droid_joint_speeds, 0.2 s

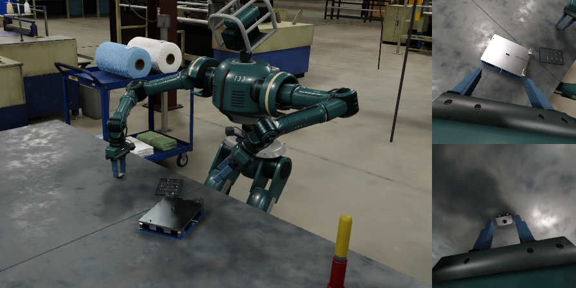R joints 66 51 -84 90 -103 76 -72, 476 -279 22, -1 3 -100, 93 36 0, 43. L joints -48 104 37 108 123 -41 -43, 475 299 209, 39 -54 -74, -81 -58 0, 90. Torso joints 372. Base. Camera 1499 1239 816, -68 -64 -34, -69 72 3

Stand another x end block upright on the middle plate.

[-0.24, 0.07, 0.38, -0.74, 1.24, -0.07, -1.17, 0.61, 0.00, 0.00, 0.00, 0.00, 0.00, 0.00, 0.00, 0.18, 0.000, 0.000, 0.000, 0.00]
